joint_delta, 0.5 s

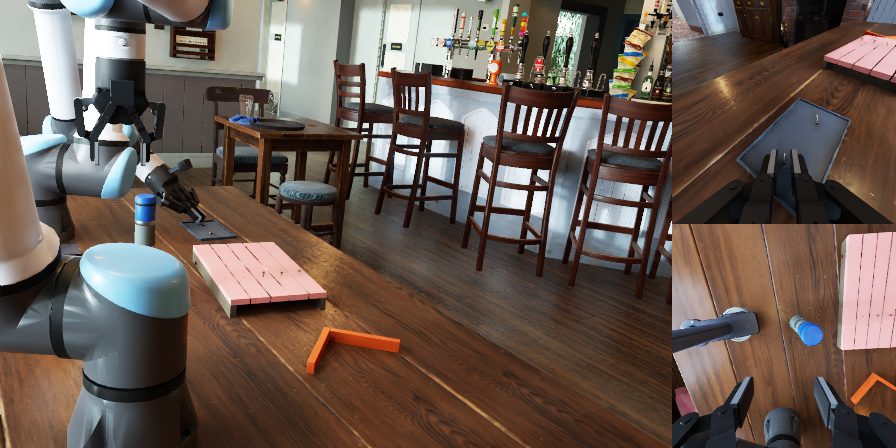R joints 58 -21 116 96 90 -22, 125 -60 1044, 0 0 -100, 98 -17 0, 64. L joints -61 7 154 131 40 53, 432 432 793, 51 -65 -56, -79 -62 0, 13. Camera -118 -1096 1239, 52 81 -27, 85 -52 10

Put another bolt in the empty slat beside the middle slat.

L499523506531499504500
